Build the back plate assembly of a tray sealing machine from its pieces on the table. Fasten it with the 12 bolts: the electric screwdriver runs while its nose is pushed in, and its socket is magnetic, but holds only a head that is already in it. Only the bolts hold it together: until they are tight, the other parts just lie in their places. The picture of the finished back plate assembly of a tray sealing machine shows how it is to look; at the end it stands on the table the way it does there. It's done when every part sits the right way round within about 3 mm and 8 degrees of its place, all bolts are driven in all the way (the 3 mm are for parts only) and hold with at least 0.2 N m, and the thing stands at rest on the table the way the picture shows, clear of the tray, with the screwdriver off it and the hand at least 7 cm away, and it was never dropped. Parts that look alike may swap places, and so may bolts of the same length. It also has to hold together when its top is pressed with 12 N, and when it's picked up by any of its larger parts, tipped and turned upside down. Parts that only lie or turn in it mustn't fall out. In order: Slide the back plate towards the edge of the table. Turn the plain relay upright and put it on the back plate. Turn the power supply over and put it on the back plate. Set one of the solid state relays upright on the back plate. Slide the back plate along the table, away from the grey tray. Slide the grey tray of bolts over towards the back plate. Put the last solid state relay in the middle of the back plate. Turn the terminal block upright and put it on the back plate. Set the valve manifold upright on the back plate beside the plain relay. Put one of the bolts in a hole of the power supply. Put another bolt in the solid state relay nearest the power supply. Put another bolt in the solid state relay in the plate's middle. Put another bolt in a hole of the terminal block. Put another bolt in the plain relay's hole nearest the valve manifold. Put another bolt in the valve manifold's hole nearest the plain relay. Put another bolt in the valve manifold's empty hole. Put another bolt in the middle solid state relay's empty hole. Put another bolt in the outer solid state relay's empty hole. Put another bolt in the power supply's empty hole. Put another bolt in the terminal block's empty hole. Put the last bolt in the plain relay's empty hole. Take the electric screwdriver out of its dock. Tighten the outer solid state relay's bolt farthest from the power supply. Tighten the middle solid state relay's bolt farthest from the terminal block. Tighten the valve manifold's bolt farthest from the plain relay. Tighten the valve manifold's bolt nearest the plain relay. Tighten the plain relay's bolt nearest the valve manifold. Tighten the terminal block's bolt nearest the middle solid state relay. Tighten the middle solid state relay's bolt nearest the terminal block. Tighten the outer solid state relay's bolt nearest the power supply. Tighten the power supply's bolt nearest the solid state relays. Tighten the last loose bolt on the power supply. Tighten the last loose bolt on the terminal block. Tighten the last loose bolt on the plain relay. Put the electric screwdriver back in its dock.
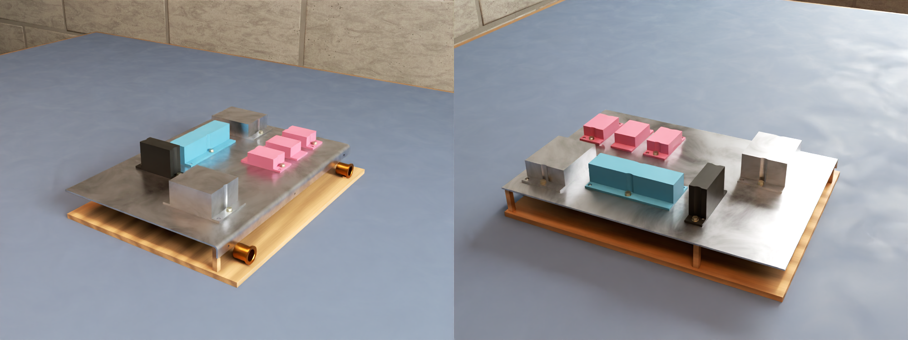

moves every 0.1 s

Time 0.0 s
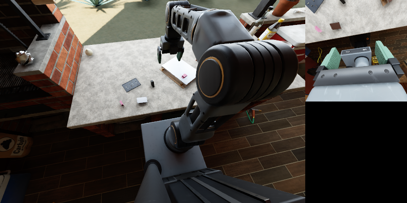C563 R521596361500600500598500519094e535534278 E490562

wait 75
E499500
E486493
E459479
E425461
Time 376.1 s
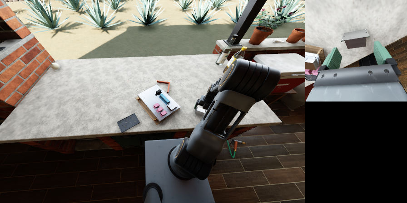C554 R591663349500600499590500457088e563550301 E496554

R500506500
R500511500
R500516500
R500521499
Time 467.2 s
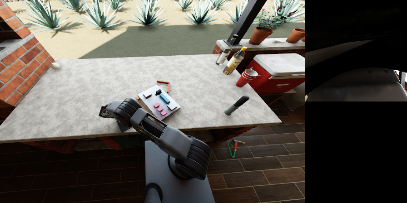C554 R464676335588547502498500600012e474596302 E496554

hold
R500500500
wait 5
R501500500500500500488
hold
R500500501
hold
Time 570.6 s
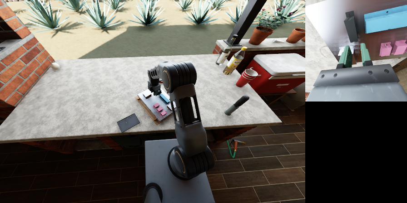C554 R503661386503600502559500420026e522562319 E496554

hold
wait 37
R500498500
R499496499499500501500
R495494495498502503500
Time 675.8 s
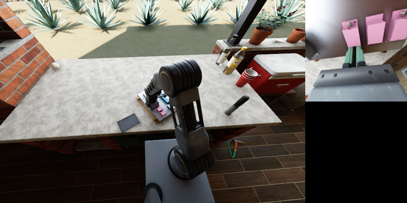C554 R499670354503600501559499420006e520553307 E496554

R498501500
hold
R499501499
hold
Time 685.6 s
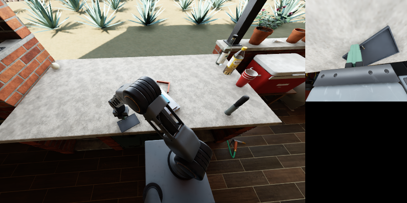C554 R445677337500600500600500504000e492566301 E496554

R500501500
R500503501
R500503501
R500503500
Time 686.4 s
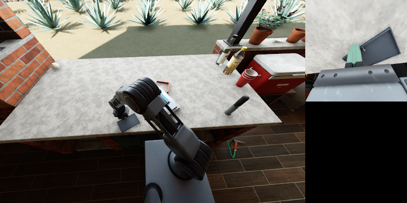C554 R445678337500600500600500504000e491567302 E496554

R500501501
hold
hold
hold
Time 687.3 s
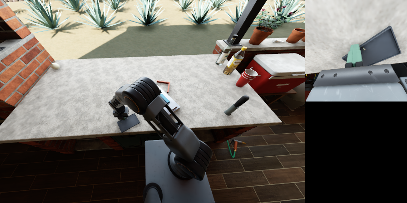C554 R445678337500600500600500504000e491567301 E496554

R501502491
R501502491
R500502492
R500502494
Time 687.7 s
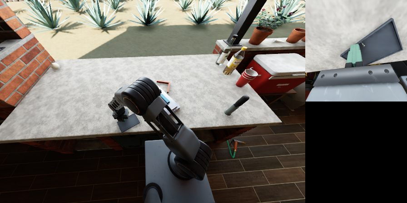C554 R445678333500600500600500504000e491565300 E496554

R500502495
R501500497
R501496499500500500540
R500489500500500500540
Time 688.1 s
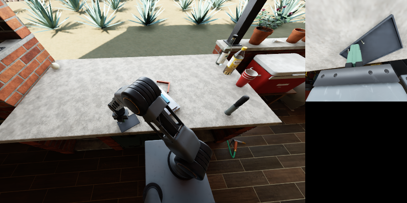C554 R446677332500600500600500504000e491565299 E496554

R500483500500500500540
R500486500500500500540
R500494500500500500538
hold
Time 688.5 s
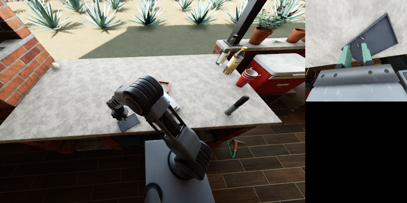C554 R446672332500600500600500504035e493562297 E496554

hold
hold
hold
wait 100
R500499500
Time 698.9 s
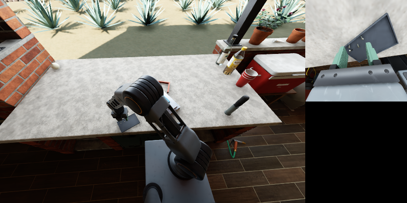C554 R446672332500600500600500504050e493562297 E496554

R500497500500499500500
R501495500499496500500
R502493499497491500500
R503493499494484499484
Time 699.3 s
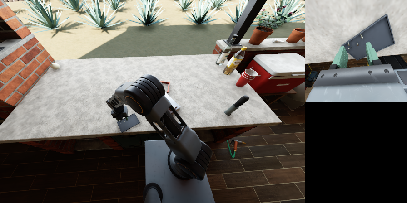C554 R446670332501600497599500514050e494561297 E496554

R504494500492475498500
R505497500490469497500
R506499500490465495500
R505499501490464494500
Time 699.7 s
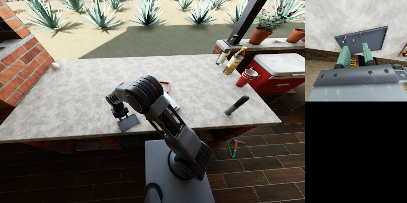C554 R448669332511598485581500558034e493563300 E496554

R505500501490464492500
R504500502492463491500
R503500502493463490500
R502500502495463489500
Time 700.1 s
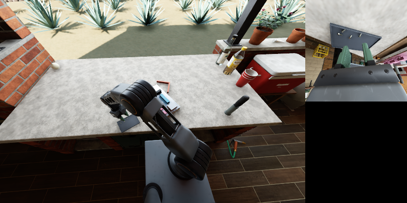C554 R450668332530594484545501589034e488569301 E496554

R502500503497464489500
R501500503498464488500
R500500503499464488500
R499500503501463488500
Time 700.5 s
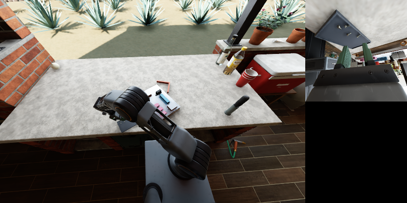C554 R450669334552585507484501599034e483574298 E496554

R499500502504463488500
R498500501505464489500
R497500500506464490500
R497501500507463491500
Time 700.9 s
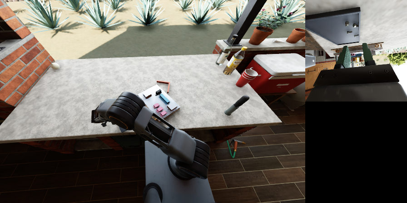C554 R449669335552576539440501580034e480573290 E496554

R497501499509463492500
R497500499510464493500
R496501498511464494500
R496501498512464496500
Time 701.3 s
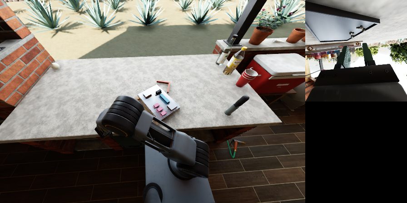C554 R448669334524561576405501530034e480569283 E496554

R497501498512464498500
R498502497511467499500
R498504497508473500500
R498506497506480500500
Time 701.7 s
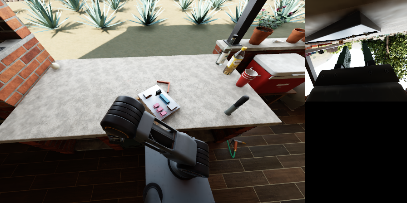C554 R447670333491550586401501489034e481566281 E496554

R499505499504489501500
R500504500502495501500
R500502500
hold
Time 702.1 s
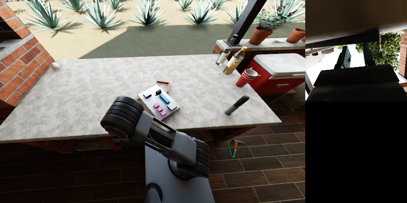C554 R447672333481547586402501478034e480568282 E496554

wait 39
R500500500500500500478
R500501500
R500503500
R499503499
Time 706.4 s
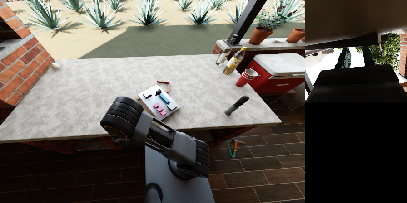C554 R447673333481547586402501478028e480568282 E496554

R499503499
R500504500
R500504500
R500504500
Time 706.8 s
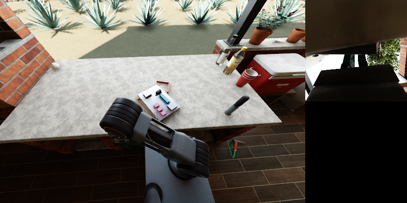C554 R447674332481547586402501478012e479570282 E496554

R500503500
R500502500
R501502500
R501502500
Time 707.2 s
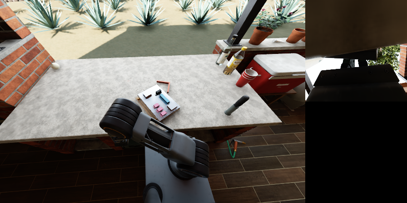C554 R447675332481547586402501478012e478571282 E496554

R500502500
R500502500
R500500500
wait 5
R501500500500500500488
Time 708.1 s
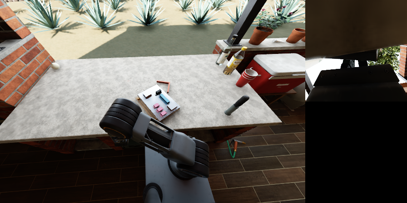C554 R447676332481547586402501478012e478571282 E496554

hold
R500500500
hold
hold
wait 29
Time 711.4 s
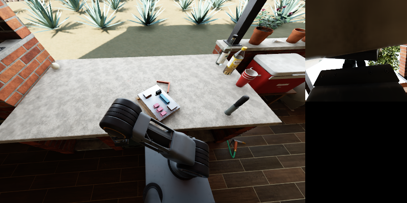C554 R447675332481547586402501478006e478571282 E496554

R501498500499501500500
R501495500499502500500
R505493501498508499500
R509491502497515499500
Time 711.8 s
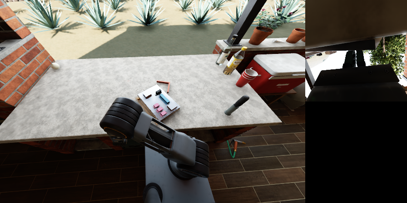C554 R448673333489549587401501487006e479569282 E496554

R514491503494524500500
R518492503492531501500
R521494502491535502500
R522495502490538503500
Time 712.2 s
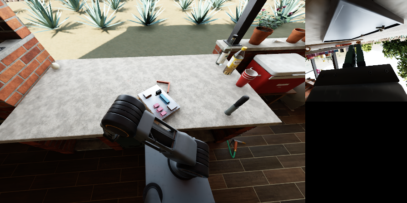C554 R456670334526559576406500533006e481567282 E496554

R523495502490538504500
R524495502491538505500
R524494502493538506500
R524494502494539507500
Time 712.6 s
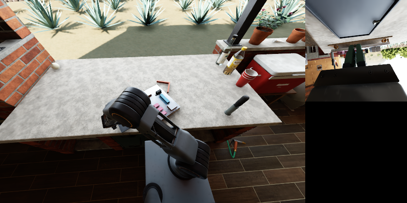C554 R466668334556570544439500579006e484566289 E496554

R524495501494538508500
R523495500496538509500
R522495500497538509500
R522495499498538510500
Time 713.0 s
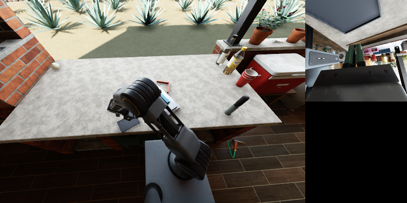C554 R475666334561579509484500599006e491564297 E496554

R522496499500537510500
R521497499502537509500
R520497499503538509500
R520498499504538509500
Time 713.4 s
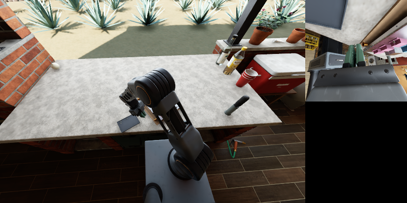C554 R485664334541588478547500588006e502559303 E496554

R520499499505537508500
R518500499506537507500
R518500499508537506500
R518500499509537505500
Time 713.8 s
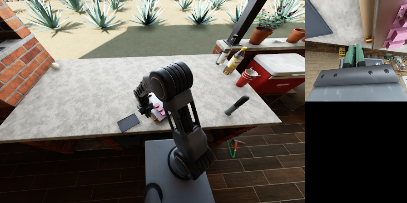C554 R492665334520594471584500555006e513553303 E496554

R517500499509537504500
R517500500509537503500
R517500501510537501500
R516500501510537500500
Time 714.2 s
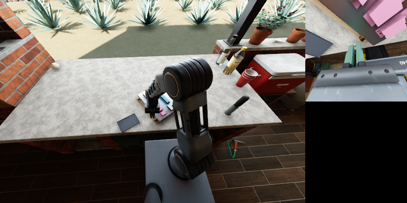C554 R500665334499598481600500494006e522548300 E496554

R516500502510537498500
R516501503509537497500
R516501504508537496500
R516502504508536494500
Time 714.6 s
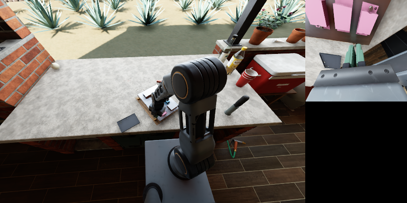C554 R506665335496600494585500447006e526544295 E496554

R513503504506530494500
R510505503505523496500
R507505502503515497500
R503504500501507498500
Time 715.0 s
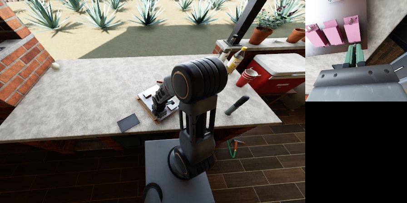C554 R511667336503600502560500420006e527544295 E496554

R501503500
R500501500500501500500
hold
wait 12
R501501501
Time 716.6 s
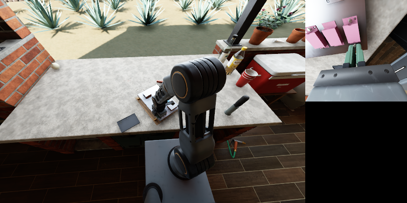C554 R511668336503600502559500419006e526545296 E496554

R503503502
R503503502
R501503500
R500503500
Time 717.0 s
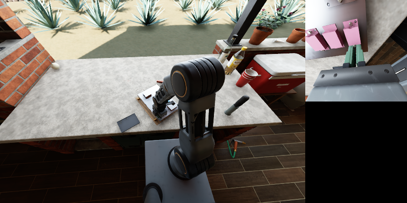C554 R512669337503600502559500419006e526545297 E496554

R500503500
R500502500
R500502500
R500502500
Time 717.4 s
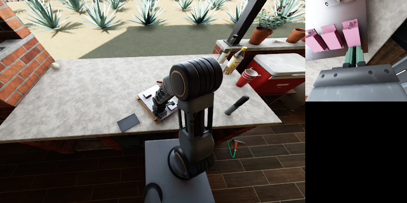C554 R512670337503600502559500419006e526546298 E496554

hold
R500501500
hold
hold
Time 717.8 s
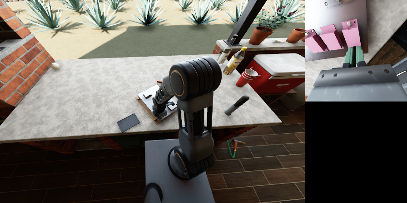C554 R512670337503600502559500419006e526546299 E496554

hold
hold
hold
R500500500500500500515
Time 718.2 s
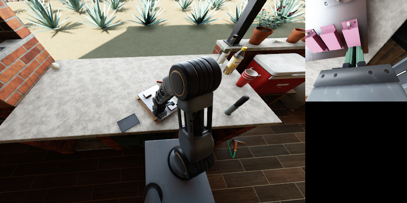C554 R512670337503600502559500419006e526546299 E496554

R500500500500500500505
hold
hold
hold
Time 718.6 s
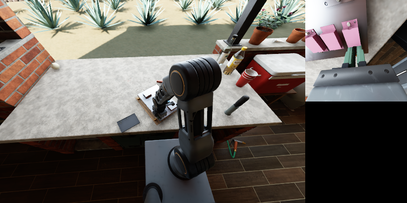C554 R512670337503600502559500419012e526546299 E496554

hold
hold
R500498500
R500496500500500500515
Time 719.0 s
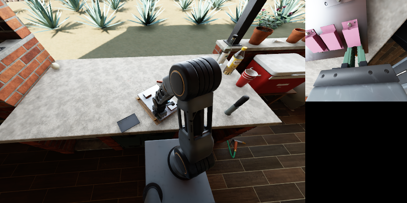C554 R512670337503600502559500419011e526546298 E496554

R500494499
R499493499
R499493499
R500495500
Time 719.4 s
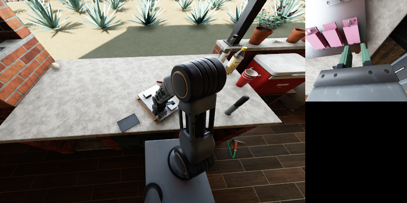C554 R512667337503600502559500419026e527545296 E496554

R500498500
hold
hold
hold
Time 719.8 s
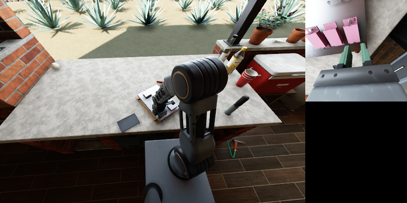C554 R512667337503600502559500419026e527544295 E496554

hold
hold
hold
hold
